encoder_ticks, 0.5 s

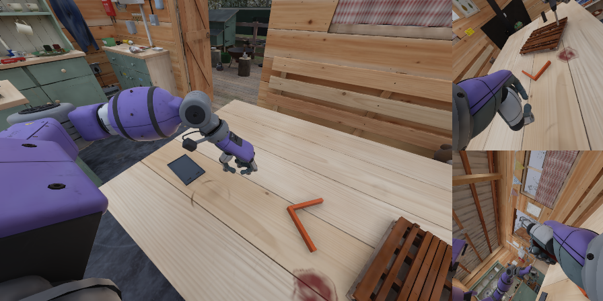R joints -36 71 28 117 22 66 125, 309 -249 266, -16 94 29, 96 7 28, 0, tips 67 94 80, 21 33 68, 5 33 69, -11 32 65. L joints 80 73 -53 127 88 -59 -14, 419 184 143, 0 1 -100, -48 88 1, 4, tips 17 -33 106, 18 -61 108, 7 -43 74, -10 -40 66. Torso joints 378. Base. Head 36 43. Camera 170 48 502, 59 42 -69, 58 -81 0
1638,2858,2371,3377,2297,2805,3472,0,67,94,80,21,33,68,5,33,69,-11,32,65,2959,2875,1440,3488,3051,1381,1890,4,17,-33,106,18,-61,108,7,-43,74,-10,-40,66,378,0,0,2048,2453,2541

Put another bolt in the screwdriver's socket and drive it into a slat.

1654,2873,2331,3356,2301,2819,3449,0,64,96,79,21,33,64,6,37,62,-11,36,59,2959,2876,1440,3489,3052,1381,1890,4,17,-33,106,18,-61,108,7,-43,74,-10,-41,65,378,0,0,2048,2452,2541
